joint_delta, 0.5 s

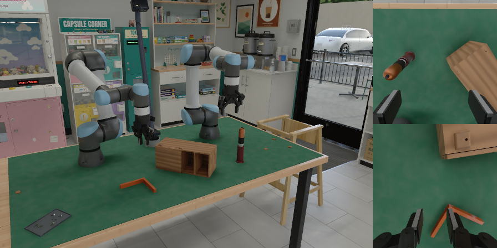R joints 15 -18 129 111 89 -105, 347 -204 188, 0 1 -100, 87 49 0, 32. L joints 8 -2 95 93 90 8, 517 220 326, 0 -1 -100, 0 -100 1, 85. Camera 1676 -737 758, -81 48 -32, 51 86 0

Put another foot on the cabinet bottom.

R278418588505504363508 L500500500500501500500
